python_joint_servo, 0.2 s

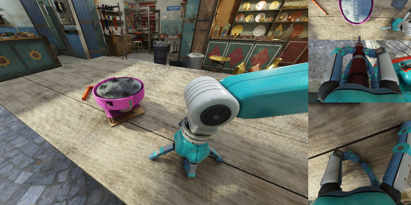R joints 61 25 -88 104 59 -78 -90, 315 -61 -2, 0 -1 -100, -100 -9 0, 6, tips 0 -10 111, 96 0 108, 0 10 111, -97 0 108. L joints 124 71 -96 114 -55 86 -1, 371 217 412, -1 0 -100, 44 -90 -1, 23, tips 0 18 122, 20 0 123, 0 -18 122, -16 0 123. Torso joints 468. Base. Head 7 37. Camera 163 11 316, 80 10 -60, 13 -99 0
right.servo_j([1.061, 0.442, -1.540, 1.820, 1.028, -1.357, -1.572])
right.gripper.move(0.006)
right.move_thumb(0.000, -0.010, 0.111)
right.move_index(0.096, 0.000, 0.108)
right.move_middle(0.000, 0.010, 0.111)
right.move_ring(-0.097, 0.000, 0.108)
left.servo_j([2.164, 1.233, -1.667, 1.988, -0.964, 1.502, -0.017])
left.gripper.move(0.023)
left.move_thumb(0.000, 0.018, 0.122)
left.move_index(0.020, 0.000, 0.123)
left.move_middle(0.000, -0.018, 0.122)
left.move_ring(-0.016, 0.000, 0.123)
torso.move(0.468)
base.move(0.000, 0.000, 0.000)
head.move(0.126, 0.640)

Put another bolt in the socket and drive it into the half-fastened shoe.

right.servo_j([1.055, 0.436, -1.546, 1.807, 1.022, -1.348, -1.577])
right.gripper.move(0.000)
right.move_thumb(0.000, -0.005, 0.111)
right.move_index(0.096, 0.000, 0.109)
right.move_middle(0.000, 0.005, 0.111)
left.servo_j([2.164, 1.232, -1.667, 1.986, -0.963, 1.504, -0.018])
left.gripper.move(0.008)
left.move_thumb(0.002, -0.005, 0.107)
left.move_index(-0.016, 0.002, 0.096)
left.move_middle(0.010, 0.014, 0.099)
left.move_ring(0.012, 0.002, 0.104)
head.move(0.124, 0.640)
